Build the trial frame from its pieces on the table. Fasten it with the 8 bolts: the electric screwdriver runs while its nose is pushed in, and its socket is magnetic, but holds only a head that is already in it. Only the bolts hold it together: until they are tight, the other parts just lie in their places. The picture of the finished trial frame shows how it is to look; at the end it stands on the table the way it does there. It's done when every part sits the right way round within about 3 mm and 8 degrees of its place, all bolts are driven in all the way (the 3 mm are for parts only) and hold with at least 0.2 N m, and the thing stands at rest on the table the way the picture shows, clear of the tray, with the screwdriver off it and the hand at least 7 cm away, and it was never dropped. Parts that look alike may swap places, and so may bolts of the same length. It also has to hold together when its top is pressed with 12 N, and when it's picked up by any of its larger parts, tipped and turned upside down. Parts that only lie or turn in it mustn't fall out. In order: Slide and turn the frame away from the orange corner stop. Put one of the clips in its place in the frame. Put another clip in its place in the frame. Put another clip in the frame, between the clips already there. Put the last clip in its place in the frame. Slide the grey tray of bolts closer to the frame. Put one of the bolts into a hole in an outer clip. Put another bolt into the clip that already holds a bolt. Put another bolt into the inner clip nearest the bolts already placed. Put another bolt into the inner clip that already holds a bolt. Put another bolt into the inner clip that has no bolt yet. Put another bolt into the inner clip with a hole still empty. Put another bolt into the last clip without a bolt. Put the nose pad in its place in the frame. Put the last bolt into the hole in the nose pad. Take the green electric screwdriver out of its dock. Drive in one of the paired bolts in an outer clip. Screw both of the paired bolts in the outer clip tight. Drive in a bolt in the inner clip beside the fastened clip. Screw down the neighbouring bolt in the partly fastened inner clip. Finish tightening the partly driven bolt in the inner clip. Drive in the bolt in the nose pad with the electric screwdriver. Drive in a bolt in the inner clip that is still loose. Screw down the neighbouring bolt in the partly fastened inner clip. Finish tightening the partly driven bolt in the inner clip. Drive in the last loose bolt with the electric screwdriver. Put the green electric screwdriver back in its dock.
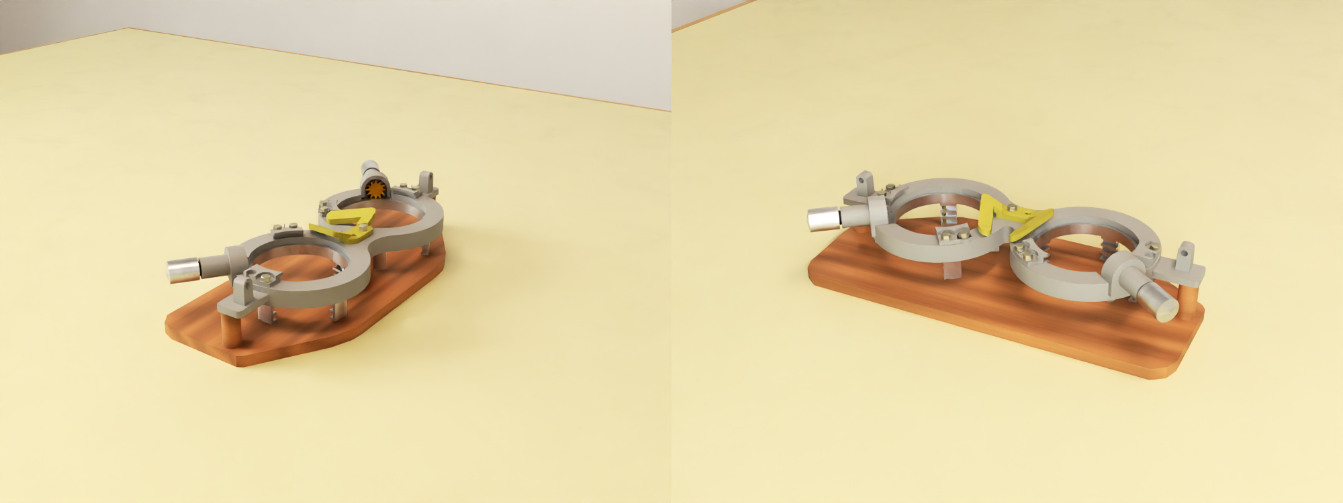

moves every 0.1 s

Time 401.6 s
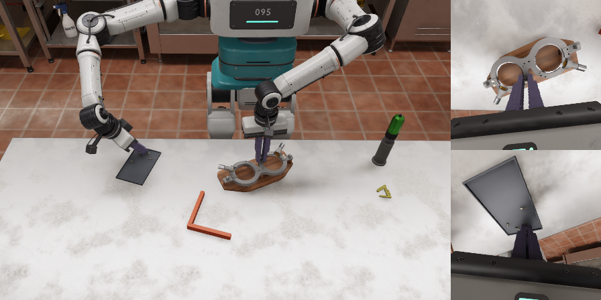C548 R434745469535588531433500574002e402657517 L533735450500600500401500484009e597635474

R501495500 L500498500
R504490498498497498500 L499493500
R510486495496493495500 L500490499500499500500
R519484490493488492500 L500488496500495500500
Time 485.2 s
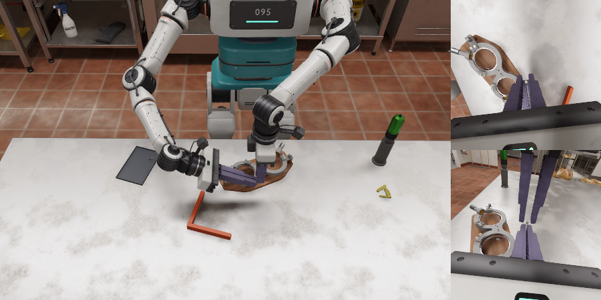C548 R527728422592540498498500400002e436688492 L530724422499600500500500400014e581638474

L500501500
L500500500500500500497
hold
hold
L500500500
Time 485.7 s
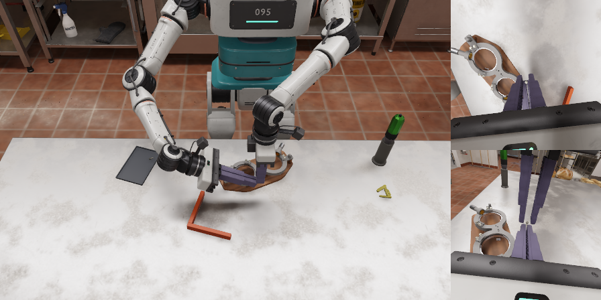C548 R527728422592540498498500400002e436688492 L530724422499600500500500400011e581638474

L500500500500500500497
hold
L500500500500500500497
hold
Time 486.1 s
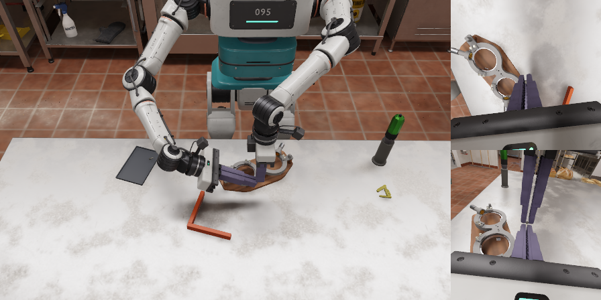C548 R527728422592540498498500400002e437688491 L530724422499600500500500400005e581638474

hold
hold
hold
L500500500500500500507
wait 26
R500500500500499500514
R500500500500499500507
hold
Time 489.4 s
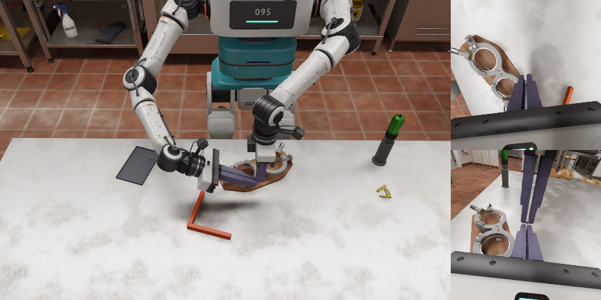C548 R527728422592540499499500400002e437688491 L530724422499600500500500400006e581638474

hold
R499500500
R495500500
R489499500 L499499501
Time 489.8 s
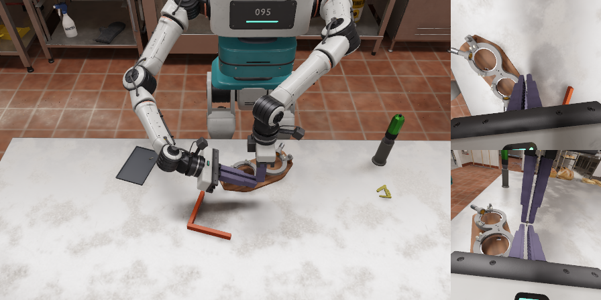C548 R527728422592540499499500400008e437688491 L530724422499600500500500400006e581638474

R481498501 L495499503500499500500
R473497504 L490500506500498499500
R465495509e477492514 L482503512500495499500
R460492514 L475506517501493499500
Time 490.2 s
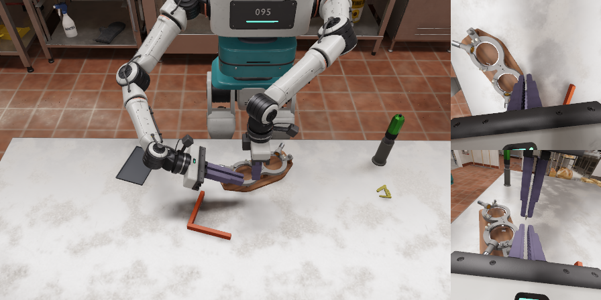C548 R515727424592540499499500400008e430686495 L526724425500600500504500400006e578637475

R457490519500500500500 L471509519501493498500
R456490522 L473512518500494498500
R456491523 L479512513500495499500
R458494522 L487511508500496500500
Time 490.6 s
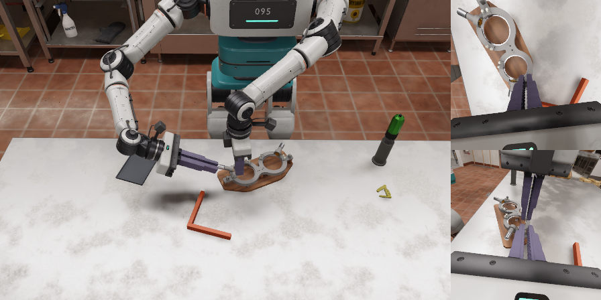C548 R496723433591540498498500400008e416682507 L514729432502600501513501401006e569640477

R462498520 L494509504e496510500
R468501518e485492517 L498506501500500500500
R477501513
R486501507
